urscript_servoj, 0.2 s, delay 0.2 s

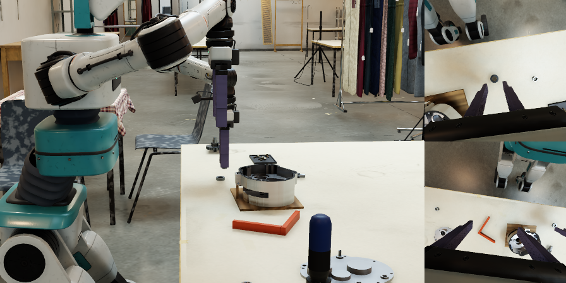R joints 110 40 -85 107 -69 102 -110, 402 -158 268, 0 0 -100, 0 100 0, 128. L joints 87 52 -96 108 -94 83 -124, 438 242 57, -1 0 -100, 0 100 0, 43. Torso joints 303. Base. Camera 317 -1601 519, 4 98 -21, 100 -5 -1
servoj([1.9231, 0.7018, -1.4799, 1.8699, -1.2127, 1.7882, -1.9217]) # right
rq_move(0) # right
servoj([1.5269, 0.9141, -1.6794, 1.8786, -1.6391, 1.4471, -2.1717]) # left
rq_move(169) # left
set_torso([0.303])
set_base([0.000, 0.000, 0.0000])

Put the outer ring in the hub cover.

servoj([1.9231, 0.7012, -1.4799, 1.8690, -1.2119, 1.7888, -1.9220]) # right
servoj([1.5227, 0.9143, -1.6806, 1.8788, -1.6452, 1.4412, -2.1703]) # left
rq_move(177) # left
